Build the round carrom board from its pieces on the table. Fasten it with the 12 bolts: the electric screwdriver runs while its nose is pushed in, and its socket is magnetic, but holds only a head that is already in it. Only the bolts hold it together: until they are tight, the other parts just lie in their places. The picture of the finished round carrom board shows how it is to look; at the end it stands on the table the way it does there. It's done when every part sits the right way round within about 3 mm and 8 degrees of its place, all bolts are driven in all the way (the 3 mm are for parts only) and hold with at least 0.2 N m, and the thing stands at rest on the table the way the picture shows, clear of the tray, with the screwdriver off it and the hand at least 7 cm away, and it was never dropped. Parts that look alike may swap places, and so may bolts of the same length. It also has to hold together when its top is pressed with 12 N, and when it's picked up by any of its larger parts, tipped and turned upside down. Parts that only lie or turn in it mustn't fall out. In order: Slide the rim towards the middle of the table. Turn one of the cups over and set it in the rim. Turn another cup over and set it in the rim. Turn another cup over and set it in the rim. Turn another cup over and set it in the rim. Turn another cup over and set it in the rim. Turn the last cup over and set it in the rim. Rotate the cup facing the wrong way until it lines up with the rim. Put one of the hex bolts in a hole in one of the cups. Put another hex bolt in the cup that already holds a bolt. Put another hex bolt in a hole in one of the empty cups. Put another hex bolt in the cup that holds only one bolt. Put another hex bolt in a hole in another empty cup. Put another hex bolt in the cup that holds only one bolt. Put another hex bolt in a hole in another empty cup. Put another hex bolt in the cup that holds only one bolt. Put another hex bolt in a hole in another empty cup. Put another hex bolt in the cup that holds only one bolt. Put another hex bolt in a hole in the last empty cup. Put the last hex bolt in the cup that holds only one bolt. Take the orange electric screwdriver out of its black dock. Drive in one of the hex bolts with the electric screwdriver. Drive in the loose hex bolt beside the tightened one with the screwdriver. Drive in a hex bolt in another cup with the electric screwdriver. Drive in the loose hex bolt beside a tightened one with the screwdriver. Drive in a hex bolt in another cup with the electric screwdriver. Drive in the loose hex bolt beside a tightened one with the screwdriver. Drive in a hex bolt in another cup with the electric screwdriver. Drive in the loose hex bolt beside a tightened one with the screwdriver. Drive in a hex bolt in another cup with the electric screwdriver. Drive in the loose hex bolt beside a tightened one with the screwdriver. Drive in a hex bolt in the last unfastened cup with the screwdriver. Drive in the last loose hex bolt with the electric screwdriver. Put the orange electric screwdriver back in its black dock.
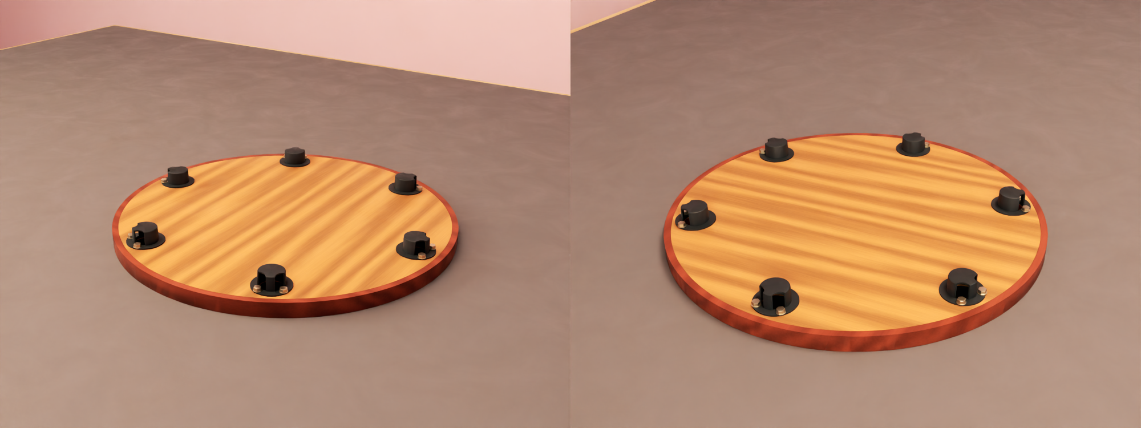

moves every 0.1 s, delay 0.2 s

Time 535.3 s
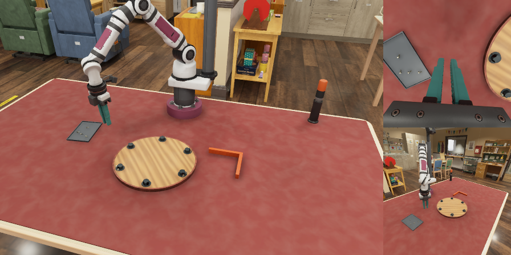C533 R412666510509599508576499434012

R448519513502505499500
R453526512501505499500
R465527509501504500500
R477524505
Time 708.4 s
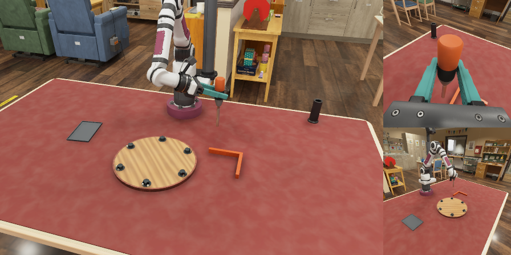C533 R528627490591537519520499402034

R467529483499506501500
R476525488499505501500
R486519493
R494512497
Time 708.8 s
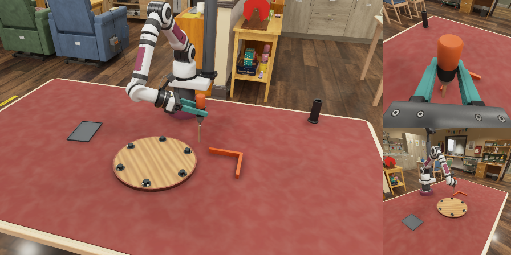C533 R513639482592537511512499401034

hold
R499502500
hold
hold
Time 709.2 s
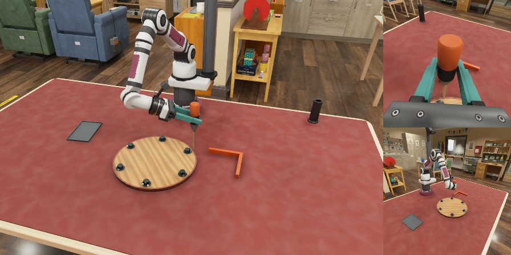C533 R511643481592538509510499401034

R500499500
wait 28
R500497500
R499495501
R496494509
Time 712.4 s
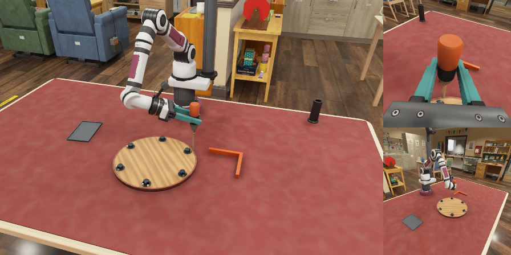C533 R510643481592538509510499401034

R494494515501500500500
R495500513
R497506507
R499506502
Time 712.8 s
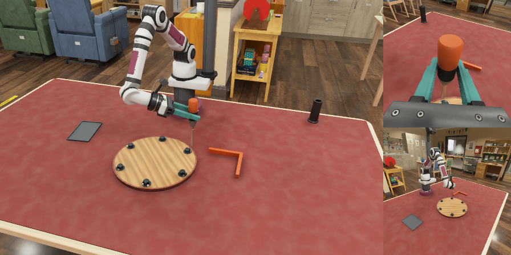C533 R509642485592538509510500400034

hold
hold
hold
hold
hold
